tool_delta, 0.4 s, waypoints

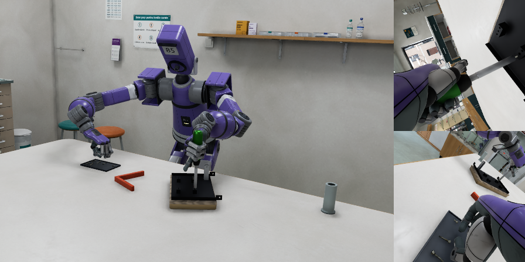R -392 532 1646, 6 100 -3, 92 -6 -40, 4, tips 18 33 107, 18 61 108, 6 44 74, -10 40 66. L 46 397 1252, 50 32 -80, 86 -9 50, 0, tips 65 -95 79, 21 -30 72, 5 -28 60, -11 -25 55. Base. Camera 1324, 1 23 97, 100 -4 0

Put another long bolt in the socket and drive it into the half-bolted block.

R500500500500500500499t500500500i500500500m500500500r500500500 L500498501500500500500t499500501i500499495m500496498r499496495
